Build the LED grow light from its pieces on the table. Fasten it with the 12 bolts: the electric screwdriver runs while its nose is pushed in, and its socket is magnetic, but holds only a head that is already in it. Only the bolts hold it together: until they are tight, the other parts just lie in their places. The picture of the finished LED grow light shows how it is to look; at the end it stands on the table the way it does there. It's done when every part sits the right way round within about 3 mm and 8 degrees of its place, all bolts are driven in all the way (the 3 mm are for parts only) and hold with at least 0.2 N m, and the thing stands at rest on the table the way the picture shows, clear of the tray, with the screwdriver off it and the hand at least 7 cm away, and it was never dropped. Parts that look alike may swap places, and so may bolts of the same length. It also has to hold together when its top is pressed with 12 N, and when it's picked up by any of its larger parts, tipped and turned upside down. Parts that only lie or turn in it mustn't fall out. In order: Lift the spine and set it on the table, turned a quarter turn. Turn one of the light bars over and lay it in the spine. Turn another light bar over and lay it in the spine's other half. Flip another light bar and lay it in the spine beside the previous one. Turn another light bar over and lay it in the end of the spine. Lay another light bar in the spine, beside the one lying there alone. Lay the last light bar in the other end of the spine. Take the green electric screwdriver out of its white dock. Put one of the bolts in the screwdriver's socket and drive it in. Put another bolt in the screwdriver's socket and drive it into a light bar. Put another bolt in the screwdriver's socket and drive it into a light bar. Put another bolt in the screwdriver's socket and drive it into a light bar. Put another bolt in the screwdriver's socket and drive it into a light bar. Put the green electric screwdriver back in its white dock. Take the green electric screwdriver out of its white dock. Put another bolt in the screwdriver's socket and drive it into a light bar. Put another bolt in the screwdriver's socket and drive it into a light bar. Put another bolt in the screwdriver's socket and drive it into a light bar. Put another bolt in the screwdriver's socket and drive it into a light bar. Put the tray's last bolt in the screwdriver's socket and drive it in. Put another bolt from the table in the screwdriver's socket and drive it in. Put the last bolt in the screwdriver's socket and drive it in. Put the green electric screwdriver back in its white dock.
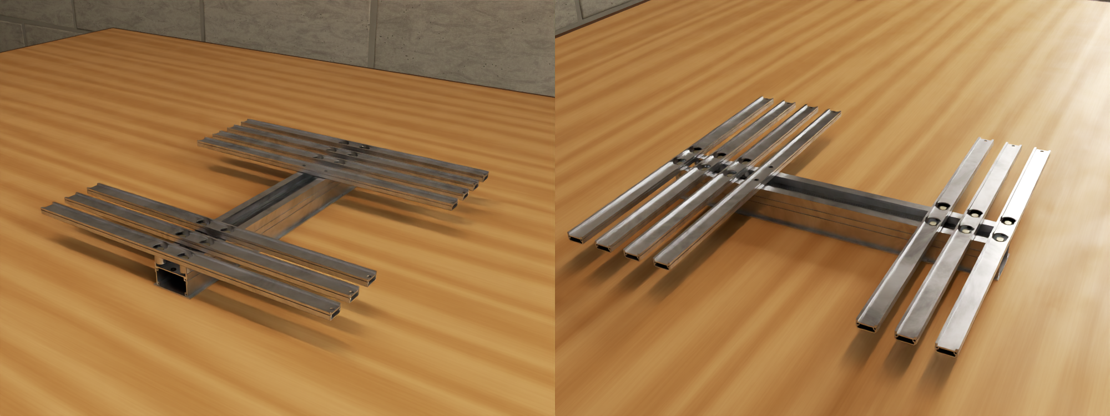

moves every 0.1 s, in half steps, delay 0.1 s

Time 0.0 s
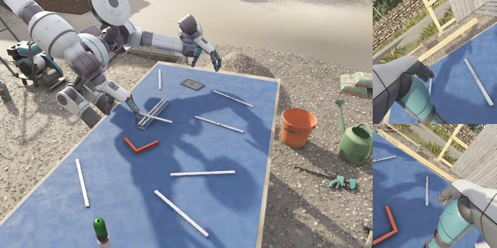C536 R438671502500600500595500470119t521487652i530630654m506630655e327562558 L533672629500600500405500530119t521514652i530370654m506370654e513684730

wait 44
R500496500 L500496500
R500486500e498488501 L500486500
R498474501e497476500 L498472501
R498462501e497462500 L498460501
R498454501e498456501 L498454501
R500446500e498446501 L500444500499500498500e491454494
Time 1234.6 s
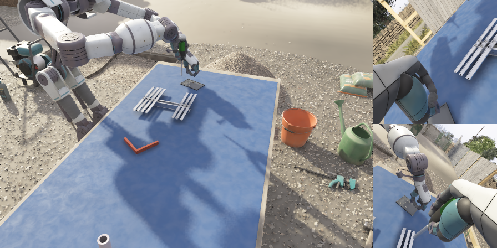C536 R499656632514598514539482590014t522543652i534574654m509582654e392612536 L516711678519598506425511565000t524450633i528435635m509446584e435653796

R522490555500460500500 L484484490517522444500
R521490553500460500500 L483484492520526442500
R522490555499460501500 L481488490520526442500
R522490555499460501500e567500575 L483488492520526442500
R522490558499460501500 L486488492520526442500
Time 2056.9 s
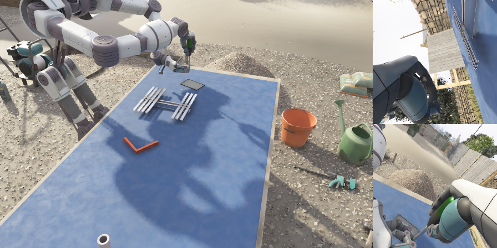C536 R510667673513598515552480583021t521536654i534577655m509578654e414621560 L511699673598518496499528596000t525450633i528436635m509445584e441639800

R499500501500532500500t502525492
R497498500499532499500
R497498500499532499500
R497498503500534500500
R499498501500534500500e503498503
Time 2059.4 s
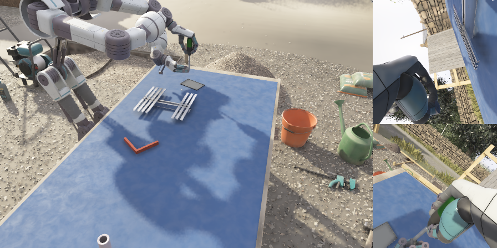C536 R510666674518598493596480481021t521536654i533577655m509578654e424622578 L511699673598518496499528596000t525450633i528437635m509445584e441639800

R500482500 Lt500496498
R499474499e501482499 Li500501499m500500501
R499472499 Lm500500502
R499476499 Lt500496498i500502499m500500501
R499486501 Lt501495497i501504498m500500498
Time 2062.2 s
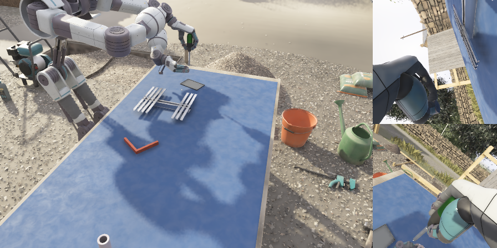C536 R510660674518598493596481481021t521536654i533577655m509578654e425619578 L511699673598518496499528596000t524449633i528436635m509446583e441639800

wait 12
Rt502526492
hold
hold
hold
hold
hold
hold
hold
hold
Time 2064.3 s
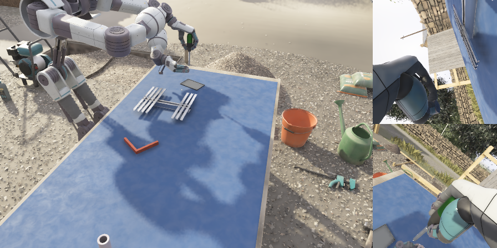C536 R510660674518598493596481481021t521536654i533577655m509578654e425619578 L511699673598518496499528596000t524449634i528436635m509446583e441639800

Li501503499
R498494496 Lt501492496i501507497m500500501
R501486490 Lt502487493i502511494
R501476476 Lt502490494i502508495
R497470462e486480468 Lt501494497i501504498m500500501
R493468441 Lt500497498i499501499m500500503
R485470425 Lt500495497i499503498
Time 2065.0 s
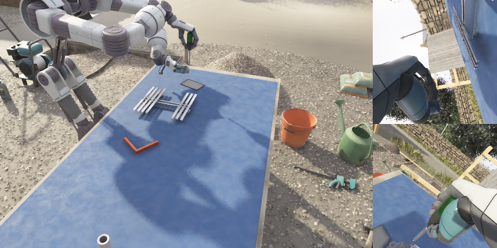C536 R510655666519598492596480481021t521536654i533577655m509578654e422615571 L511699673598518496499528596000t524449633i529436635m509446585e441639800

R473484417500496500500e454494424 L499498499500498503500t501493496i500505497
R459502421500492500500 L497500494500496508500t502490495i502508496
R441520431500484500500e435510414 L494500489501492517500t502493495i501506496
R425530446500478500500 L490502482499488527500t501499498i500499499m500500503
R414538460500472500500 L485502475498484540500t500506499i498493500m500500506
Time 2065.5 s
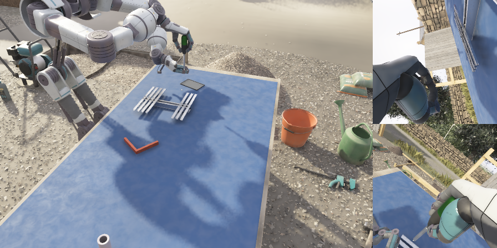C536 R496657647520598495598479493021t521536654i533577655m509578654e407617551 L510700671595532502489527596000t524449633i528435634m509446589e442638799

R407546470501468501500e421524423 L482506469500480550500t500507500i498492501e534474464
R404550476501466501500 L483504465502476557500t500506501i499494501
R405550479501464501500e414518430 L483504462500474561500
R403552480500464503500 L482506464500474561500
R403550480500464503500 L483508465500474561500e542462441
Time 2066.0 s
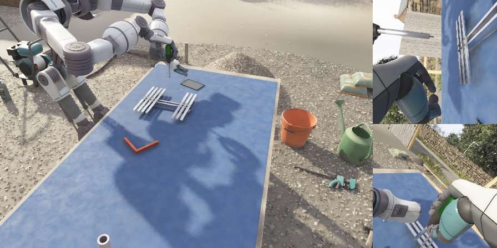C536 R472670642521598500595480523021t521536654i533577655m509578654e386623533 L504704663567572519459514590000t524456633i527428635m509446593e452631788

R402550479501464501500 L483508465500474561500
R403552477501464501500e398508445 L485508467499472562500
R404552476501464501500 L486510465499474562500
R407550479501466501500 L490510466500474561500
R419546481503470503500 L489516468500476561500
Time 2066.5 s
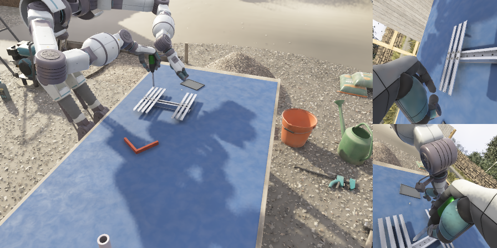C536 R450682637520598506585479548021t521536654i533577655m509578654e361626520 L499707656522593528440490580000t524456633i527428635m509446593e460624773

R434536485500474503500e436488475 L486514468498478558500e520496447
R454524490500480503500 L485514467494488550500
R469516495501488501500 L481516465493500540500
R483508498501494501500 L473520464487518526500
L471520461481534515500
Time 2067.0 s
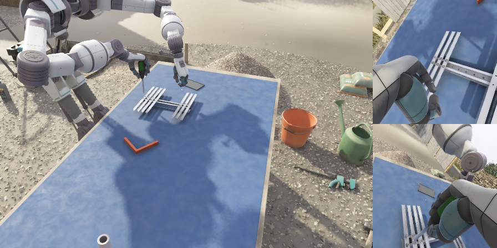C536 R439688634519598509577479560021t521536654i533577655m509578654e350625515 L493712647483595525445470578000t524456633i527428635m509446593e463627763

L468520461475546504500
L463524460472552498500
L462524462470556494500e489536512
L462524462469556492500
L463524460469556492500
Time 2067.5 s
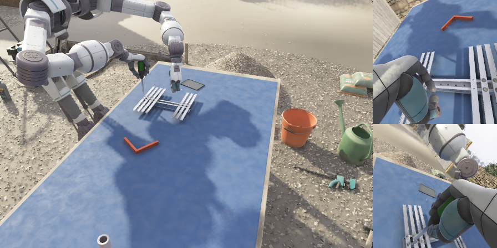C536 R439688634518598509577480560021t521536654i533577655m509578654e350625515 L483718635493600506490493599000t524456633i527428635m509446593e460635764

R500498500 L465526461470556494500
L471528464472550495500
L475532471476540496500
L481534479483528498500e488542486
L487532485489520498500
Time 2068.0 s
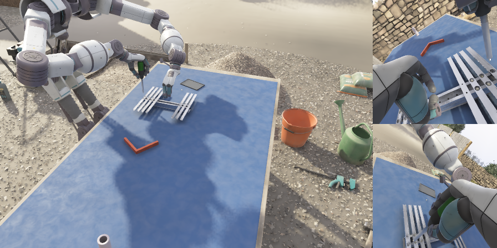C536 R439688634518598509577480560021t521536654i533577655m509578654e350625515 L477724627495599489525512596000t524456633i527428635m509446593e457648762

L494526492
L499522499499504499500
L500512500
hold
hold
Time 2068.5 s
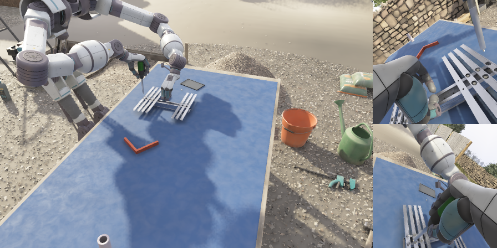C536 R439688634518598509577480560021t521536654i533577655m509579654e350625515 L476729625496599487529514595000t524456633i527428635m509446593e456652760

hold
hold
hold
hold
hold
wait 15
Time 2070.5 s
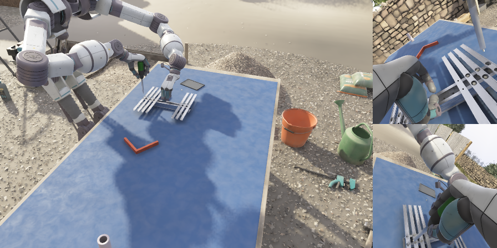C536 R439688634518598509577480560021t521536654i533577655m509579654e350625515 L476729625496599487529514595000t524456633i527428635m509446593e456652760

hold
hold
hold
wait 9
R500502500
R500506500
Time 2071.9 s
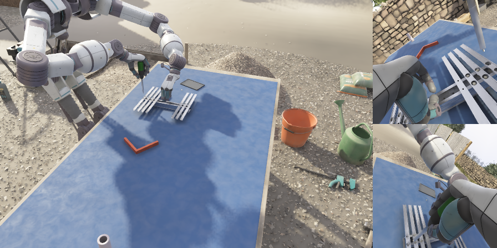C536 R439688634518598509577480560021t521536654i533577655m509579654e350625515 L476729625496599487529514595000t524456633i527428635m509446593e456652760

R499510501
R499510501
R499512501t503526492
R500512500
R500510500
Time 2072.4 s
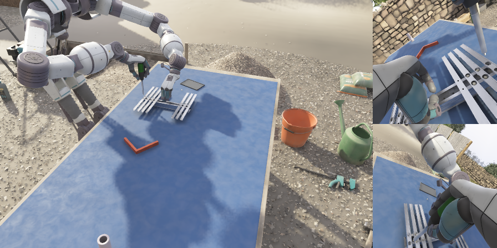C536 R439692635518598509577480560021t521536654i533577655m509578654e350627516 L476729625496599487529514595000t524456633i527428635m509446593e456652760

R500510500501500501500
R500510500
R500510500
R500510500
R500512500
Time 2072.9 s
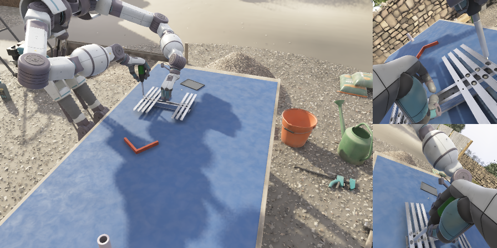C536 R439695635517598510577480560021t521536654i533577655m509578654e350628516 L476729625496599487529514595000t524456633i527428635m509446593e456652760

R500512500
R500510500e504500501
R500510500
R500508500
R499506501t502526492
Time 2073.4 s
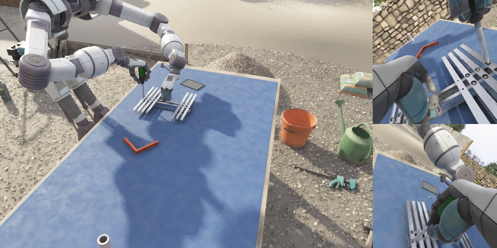C536 R439698635517598510577480560021t521536654i533577655m509578654e351629516 L476729625496599487529514595000t524456633i527428635m509446593e456652760

R499502501
R500502500
R500500500
R500500500
R500500500
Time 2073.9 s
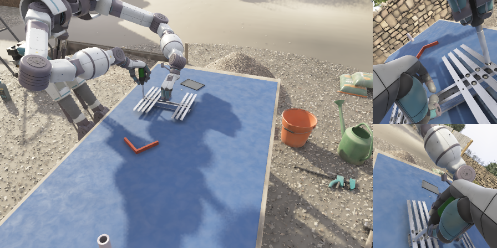C536 R439699635518598510577480560021t521536654i533577655m509578654e351630516 L476729625496599487529514595000t524456633i527428635m509446593e456652760

R500500500
hold
R500500500
R500502500
hold
R500502500
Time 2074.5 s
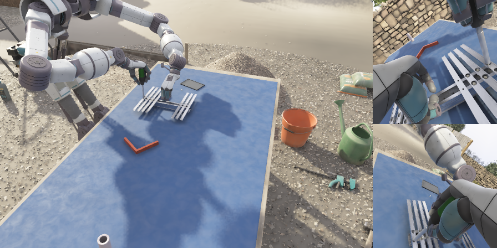C536 R439699635518598510577480560021t521536654i533577655m509578654e351630517 L476729625496599487529514595000t524456633i527428635m509446593e456652760

Ri499488496
R500500500
R500500500
R500502500
hold
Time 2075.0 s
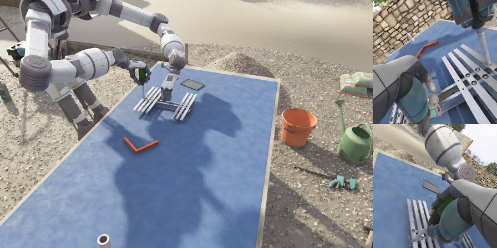C536 R439700635518598510577480560021t521536654i535577655m509579654e351631517 L476729625496599487529514595000t524456633i527428635m509446593e456652760

R500498500t502525492i497489496
hold
hold
hold
hold
hold
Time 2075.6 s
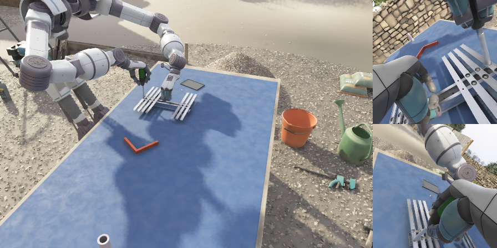C536 R439700635518598510577480560021t521536654i534577655m509579654e351631517 L476729625496599487529514595000t524456633i527428635m509446593e456652760

Rt502526491i498488496
Rt502527491
hold
Rt502528491
hold
hold
Rt502527491
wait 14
Rm499487494
hold
hold
Rt503528491i498487496
hold
hold
hold
hold
Rt502527491
hold
hold
R500500500
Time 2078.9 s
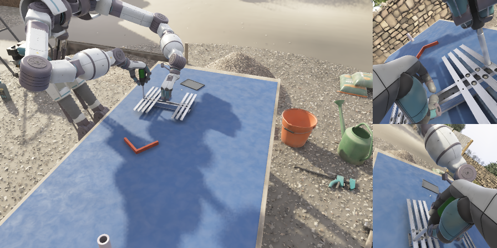C536 R439700635518598510577480560021t521536654i534577655m508578654e351631517 L476729625496599487529514595000t524456633i527428635m509446593e456652760

hold
R500500497
hold
R500498497
R500498497
hold
R500500500
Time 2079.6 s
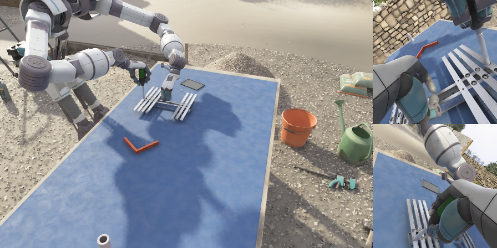C536 R439700634517598510577480560021t521536654i534577655m508578654e350631516 L476729625496599487529514595000t524456633i527428635m509446593e456652760

R500500503
hold
R499498501
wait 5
Rm500488495
hold
hold
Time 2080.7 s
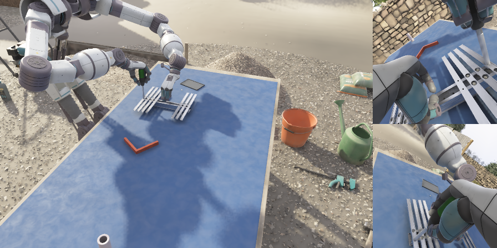C536 R439700635518598510577480560021t521536654i534577655m509578654e350631517 L476729625496599487529514595000t524456633i527428635m509446593e456652760

hold
hold
hold
hold
hold
Ri497488496
hold
hold
hold
Ri498487496
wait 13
R500500500
R500502500
R500506500
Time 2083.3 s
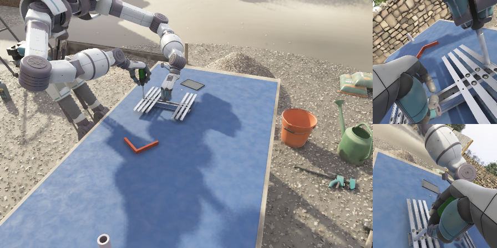C536 R439700635518598510577480560021t521536654i534577655m509578654e350631517 L476729625496599487529514595000t524456633i527428635m509446593e456652760

R500508500
R500510500
R500512500
R500512500
hold
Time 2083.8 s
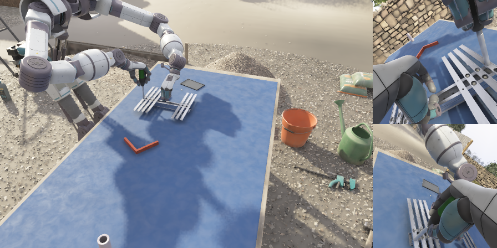C536 R439701635518598510577480560021t521536653i534577655m509579654e350632517 L476729625496599487529514595000t524456633i527428635m509446593e456652760

R501510499
hold
hold
Rm500487495
Rt503528491
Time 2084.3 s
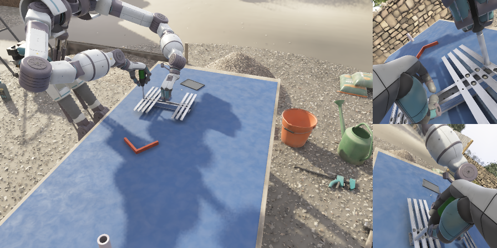C536 R439701635518598510577480560021t521536653i534577655m509579654e350632517 L476729625496599487529514595000t524456633i527428635m509446593e456652760

R500510500
hold
Rt503527491
R501504499
R501500499
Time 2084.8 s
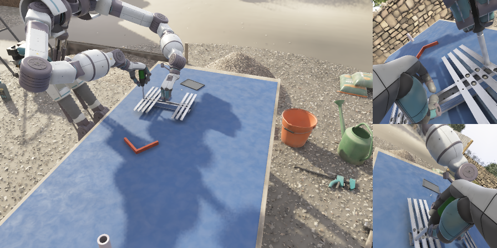C536 R439701635518598510577480560021t521536653i534577655m509579654e350632517 L476729625496599487529514595000t524456633i527428635m509446593e456652760

R501498499
R500498500
hold
R500500500
hold
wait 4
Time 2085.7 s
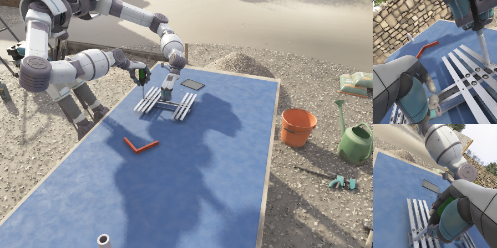C536 R439701635518598510577480560021t521536653i534577655m509579654e350632517 L476729625496599487529514595000t524456633i527428635m509446593e456652760

hold
hold
hold
hold
hold
hold
hold
hold
hold
hold
hold
Rt503527491
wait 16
R500502500501500501500
R500504500
R500506500t504527491
R500510500
R500510500
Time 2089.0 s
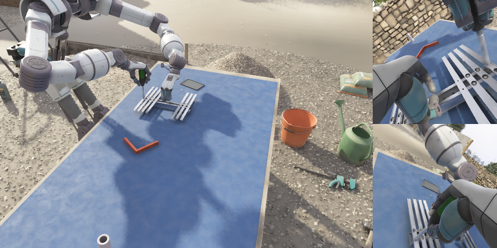C536 R439701635517598510578480560021t522537653i534577655m509579654e350632517 L476729625496599487529514595000t524456633i527428635m509446593e456652760

R500510500
R500510500
R500510500
R500510500
hold
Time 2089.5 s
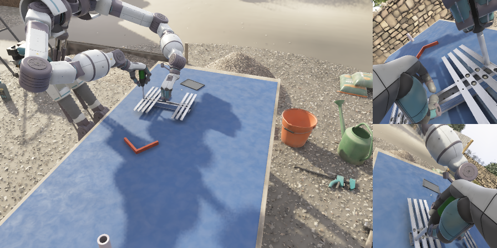C536 R439702635517598510577480560021t522537653i534577655m509579654e350632517 L476729625496599487529514595000t524456633i527428635m509446593e456652760

hold
hold
Rm499487494
hold
R500510500t503527491
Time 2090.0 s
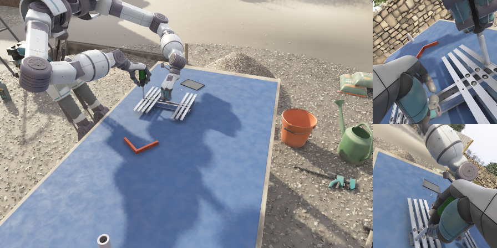C536 R439702635517598510577480560021t522537653i534577655m509578654e350632517 L476729625496599487529514595000t524456633i527428635m509446593e456652760

Rt503528490i498487495
Ri498486495m500486494
Rt503529490
Rt509531489m499483493
Rt513532489m498481493
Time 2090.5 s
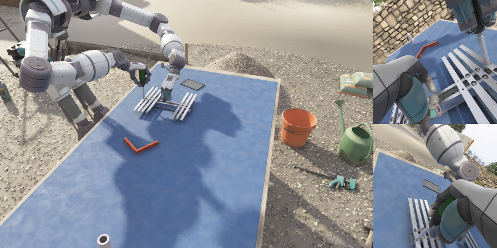C536 R439702635517598511577480560020t518537653i535575654m510580654e350632517 L476729625496599487529514595000t524456633i527428635m509446593e456652760

Rt510532489m498482493
Ri497486495m498483493
Rt506531489m499484493
hold
hold
